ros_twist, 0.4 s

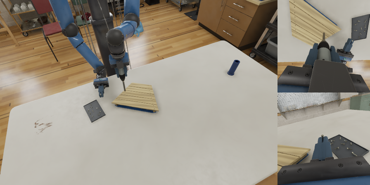R 411 -184 76, 96 -26 -8, -26 -97 0, 2. L 469 -37 247, -1 0 -100, -22 -98 0, 33. Base. Camera 1102 -160 832, -61 20 -76, 38 92 -6

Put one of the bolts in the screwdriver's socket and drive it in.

right_twist: {linear: {x: 0.000, y: 0.000, z: 0.000}, angular: {x: 0.00, y: 0.00, z: 0.00}}
right_gripper: {position: 0.000}
left_twist: {linear: {x: -0.021, y: -0.060, z: 0.006}, angular: {x: 0.00, y: 0.00, z: 0.00}}
left_gripper: {position: 0.000}
cmd_vel: {linear: {x: 0.000, y: 0.000}, angular: {z: 0.000}}
